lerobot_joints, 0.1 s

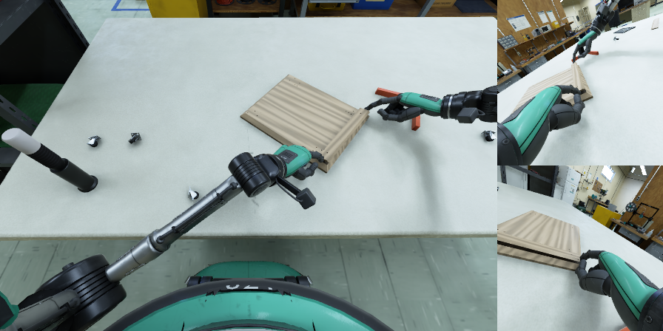R joints 72 62 -91 53 -22 53 104, 560 -403 17, 1 38 -93, 80 55 23, 0, tips 32 78 94, 29 108 121, 5 41 64, -10 38 58, -22 37 55. L joints 19 13 -52 111 13 -54 24, 382 -142 16, 2 -36 -93, -78 58 -24, 0, tips 32 -78 94, 29 -109 122, 5 -40 64, -10 -37 59, -22 -38 54. Torso joints 229. Base. Head 0 52. Camera 134 0 503, 50 0 -87, 0 -100 0
{"right_j1.pos": 71.9, "right_j2.pos": 61.7, "right_j3.pos": -90.7, "right_j4.pos": 52.6, "right_j5.pos": -22.3, "right_j6.pos": 53.1, "right_j7.pos": 104.1, "right_grip.pos": 0, "right_thumb_x.pos": 32.5, "right_thumb_y.pos": 77.6, "right_thumb_z.pos": 94.1, "right_index_x.pos": 28.8, "right_index_y.pos": 108.1, "right_index_z.pos": 121.4, "right_middle_x.pos": 5.2, "right_middle_y.pos": 40.7, "right_middle_z.pos": 64.1, "right_ring_x.pos": -9.6, "right_ring_y.pos": 38.0, "right_ring_z.pos": 58.3, "right_little_x.pos": -22.1, "right_little_y.pos": 37.1, "right_little_z.pos": 55.1, "left_j1.pos": 18.9, "left_j2.pos": 13.0, "left_j3.pos": -52.5, "left_j4.pos": 110.8, "left_j5.pos": 13.1, "left_j6.pos": -53.5, "left_j7.pos": 24.3, "left_grip.pos": 0, "left_thumb_x.pos": 32.4, "left_thumb_y.pos": -78.2, "left_thumb_z.pos": 94.4, "left_index_x.pos": 28.6, "left_index_y.pos": -109.1, "left_index_z.pos": 121.6, "left_middle_x.pos": 5.2, "left_middle_y.pos": -40.5, "left_middle_z.pos": 64.4, "left_ring_x.pos": -10.2, "left_ring_y.pos": -37.2, "left_ring_z.pos": 58.7, "left_little_x.pos": -21.8, "left_little_y.pos": -37.5, "left_little_z.pos": 54.4, "t1.pos": 229.4, "forward.pos": 0.0, "left.pos": 0.0, "turn_left.pos": 0.0, "pan.pos": 0.0, "tilt.pos": 51.9}

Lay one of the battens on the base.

{"right_j1.pos": 71.8, "right_j2.pos": 61.3, "right_j3.pos": -90.7, "right_j4.pos": 52.2, "right_j5.pos": -22.4, "right_j6.pos": 53.8, "right_j7.pos": 103.5, "right_grip.pos": 0, "right_thumb_x.pos": 32.5, "right_thumb_y.pos": 77.5, "right_thumb_z.pos": 94.1, "right_index_x.pos": 33.5, "right_index_y.pos": 106.0, "right_index_z.pos": 121.8, "right_middle_x.pos": 5.0, "right_middle_y.pos": 39.8, "right_middle_z.pos": 64.9, "right_ring_x.pos": -9.6, "right_ring_y.pos": 38.0, "right_ring_z.pos": 58.2, "right_little_x.pos": -22.0, "right_little_y.pos": 37.1, "right_little_z.pos": 55.0, "left_j1.pos": 19.1, "left_j2.pos": 12.8, "left_j3.pos": -52.5, "left_j4.pos": 110.5, "left_j5.pos": 13.1, "left_j6.pos": -53.5, "left_j7.pos": 24.3, "left_grip.pos": 0, "left_thumb_x.pos": 32.3, "left_thumb_y.pos": -78.2, "left_thumb_z.pos": 94.4, "left_index_x.pos": 30.3, "left_index_y.pos": -119.4, "left_index_z.pos": 117.2, "left_middle_x.pos": 5.2, "left_middle_y.pos": -40.5, "left_middle_z.pos": 64.3, "left_ring_x.pos": -10.3, "left_ring_y.pos": -37.3, "left_ring_z.pos": 58.6, "left_little_x.pos": -22.1, "left_little_y.pos": -37.4, "left_little_z.pos": 55.1, "t1.pos": 229.4, "forward.pos": 0.0, "left.pos": 0.2, "turn_left.pos": 0.0, "pan.pos": 0.0, "tilt.pos": 51.9}
